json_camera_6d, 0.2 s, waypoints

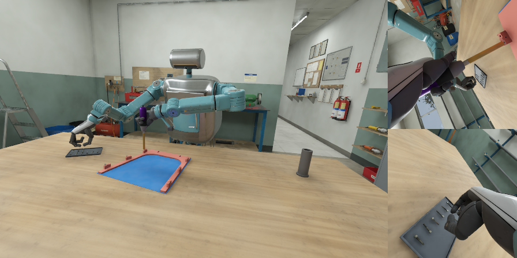R -559 91 881, -1 99 16, -86 7 -50, 0, tips 18 37 106, 18 57 108, 6 43 74. L -296 -21 843, -85 43 -31, 42 20 -88, 0, tips 65 -96 79, 21 -30 75, 5 -27 62. Base. Camera 353, 4 -97 -24
{"right": {"position": [-0.559, 0.091, 0.881], "rotation": [0.508, 0.144, -0.849, -0.861, 0.072, -0.504], "gripper": 0.000, "thumb": [0.018, 0.037, 0.106], "index": [0.018, 0.057, 0.108], "middle": [0.006, 0.043, 0.074]}, "left": {"position": [-0.296, -0.021, 0.843], "rotation": [0.321, 0.879, 0.352, 0.421, 0.201, -0.885], "gripper": 0.000, "thumb": [0.065, -0.096, 0.079], "index": [0.021, -0.030, 0.075], "middle": [0.005, -0.027, 0.062]}, "base": [0.000, 0.000, 0.000]}

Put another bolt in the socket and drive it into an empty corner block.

{"right": {"position": [-0.559, 0.092, 0.881], "rotation": [0.510, 0.138, -0.849, -0.860, 0.072, -0.505], "gripper": 0.000, "thumb": [0.017, 0.037, 0.106], "index": [0.018, 0.057, 0.108], "middle": [0.006, 0.043, 0.073]}, "left": {"position": [-0.297, -0.018, 0.844], "rotation": [0.324, 0.879, 0.349, 0.409, 0.203, -0.890], "gripper": 0.000, "thumb": [0.065, -0.095, 0.080], "index": [0.021, -0.030, 0.068], "middle": [0.006, -0.032, 0.057]}, "base": [0.000, 0.000, 0.000]}
